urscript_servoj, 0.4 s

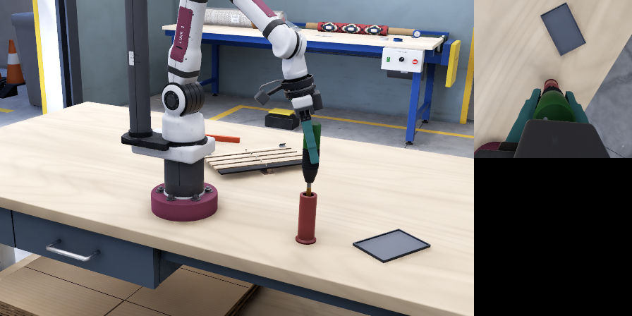R joints 100 4 123 0 48 -57, -21 -342 208, 11 -23 -97, -90 -44 0, 37. Camera -1171 -719 600, 85 42 -32, 44 -90 2
servoj([1.7396, 0.0650, 2.1518, 0.0085, 0.8421, -0.9973])
rq_move(136)

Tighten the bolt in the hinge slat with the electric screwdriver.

servoj([1.7377, -0.0387, 2.0023, -0.1245, 1.1382, -1.0189])
rq_move(255)
